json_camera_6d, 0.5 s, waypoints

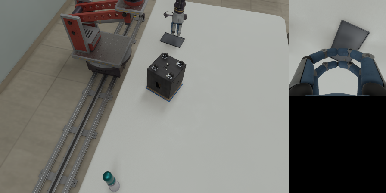R 198 -409 1376, -6 70 71, 3 -71 70, 0, tips 19 -7 130, 18 6 129, -18 9 131, -18 -9 131. Base. Camera 1001, 0 -54 -84
{"arm": {"position": [0.198, -0.409, 1.376], "rotation": [-0.998, -0.064, -0.019, 0.033, -0.712, 0.702], "gripper": 0.000, "thumb": [0.019, -0.007, 0.130], "index": [0.018, 0.006, 0.129], "middle": [-0.018, 0.009, 0.131], "ring": [-0.018, -0.009, 0.131]}, "base": [0.000, 0.000, 0.000]}

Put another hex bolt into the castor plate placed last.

{"arm": {"position": [0.197, -0.417, 1.361], "rotation": [-0.792, -0.462, 0.400, 0.609, -0.544, 0.578], "gripper": 0.000, "thumb": [0.019, -0.005, 0.128], "index": [0.018, 0.004, 0.128], "middle": [-0.018, 0.003, 0.128], "ring": [-0.018, -0.004, 0.128]}, "base": [0.000, 0.000, 0.000]}
